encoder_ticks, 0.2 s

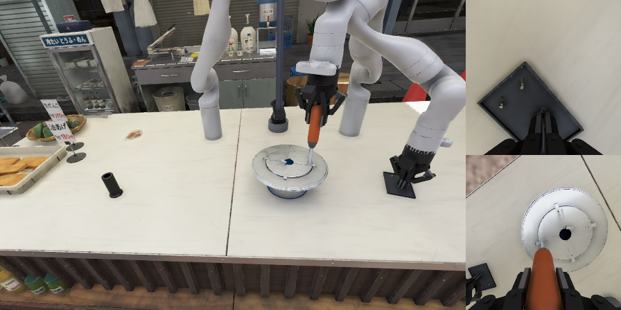R joints 50 34 9 65 -5 82 -76, 442 59 277, -1 -1 -100, -56 -83 1, 32. L joints 34 53 63 120 -64 52 -55, 444 375 28, 0 0 -100, 84 54 0, 2. Camera 1041 -112 574, -81 -11 -58, -8 99 -8
2618,2438,2151,2786,1991,2978,1185,32,2431,2652,2764,3408,1314,2641,1422,2

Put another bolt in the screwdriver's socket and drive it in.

2618,2441,2151,2790,1992,2972,1185,22,2435,2647,2769,3408,1323,2645,1417,0
